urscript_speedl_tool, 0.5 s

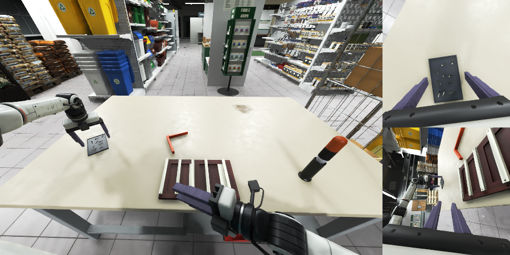R -35 395 187, -84 29 46, 24 95 -18, 30. L -529 489 519, -11 98 17, 83 0 56, 112. Base. Head 16 38. Camera 522, 0 61 79, 100 0 0

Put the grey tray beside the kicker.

speedl(in_tool([0.000, 0.000, 0.000, 0.00, 0.00, 0.00]), a=5) # right
rq_move(194) # right
speedl(in_tool([-0.001, -0.001, 0.004, -0.01, 0.01, 0.00]), a=5) # left
rq_move(31) # left
set_base([0.000, 0.000, 0.000])
set_head([0.00, 0.00])
